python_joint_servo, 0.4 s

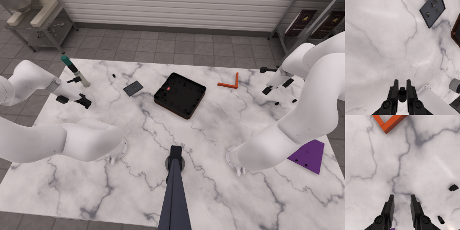R joints 35 4 -60 136 6 42 -75, 447 -512 109, 1 0 -100, 70 -71 1, 32. L joints 13 -29 -65 148 -10 65 -40, 266 511 123, 0 -43 -90, -3 -90 43, 15. Camera -98 5 787, 44 4 -90, 8 -100 0
right.servo_j([0.615, 0.078, -1.056, 2.372, 0.101, 0.729, -1.301])
right.gripper.move(0.032)
left.servo_j([0.232, -0.512, -1.139, 2.587, -0.168, 1.129, -0.704])
left.gripper.move(0.015)

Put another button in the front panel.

right.servo_j([0.715, -0.089, -0.946, 2.376, -0.101, 0.818, -0.948])
left.servo_j([0.296, -0.487, -1.083, 2.630, 0.071, 1.160, -0.462])
left.gripper.move(0.000)
